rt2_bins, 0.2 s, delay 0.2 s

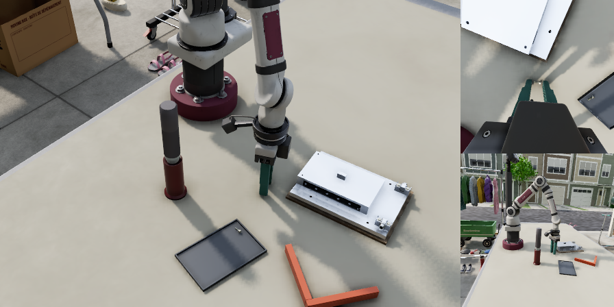R 303 -147 14, 0 0 -100, 39 -92 0, 23. Camera 716 -785 821, -45 57 -69, 77 63 1

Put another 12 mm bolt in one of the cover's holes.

0 129 127 130 128 128 164 182
